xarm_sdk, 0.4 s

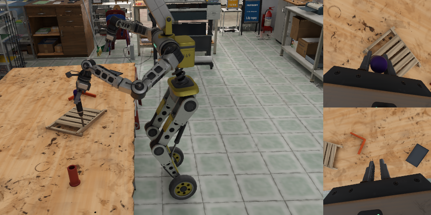R 417 -291 1048, 42 -4 -91, -9 -100 0, 16. L 605 277 951, 44 6 -89, 9 -100 -3, 32. Base. Camera 433 1784 1664, -17 -87 -47, -98 20 -2
right.set_servo_cartesian([416.6, -290.5, 1048.3, -180.0, -25.0, -5.1])
right.set_gripper_position(126)
left.set_servo_cartesian([605.2, 277.0, 950.5, -178.3, -26.5, 4.2])
left.set_gripper_position(244)
base.move(0.0, 0.0, 0.0)

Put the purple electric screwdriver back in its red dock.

right.set_servo_cartesian([417.4, -290.2, 1047.9, -180.0, -25.0, -5.1])
left.set_servo_cartesian([603.9, 282.7, 949.5, -180.9, -27.8, 5.4])
left.set_gripper_position(3)
